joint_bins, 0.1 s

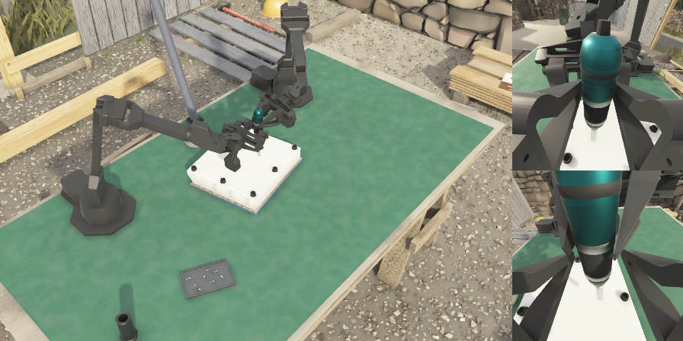R joints 45 14 100 84 48 75, 327 5 216, -10 94 -34, 99 11 0, 56. L joints 44 12 99 88 49 76, 327 -5 248, -10 -96 -26, -99 10 1, 31. Camera 1256 -977 1271, -51 53 -67, 73 69 -1

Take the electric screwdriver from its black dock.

128 127 130 128 129 127 215 128 128 128 128 128 128 103
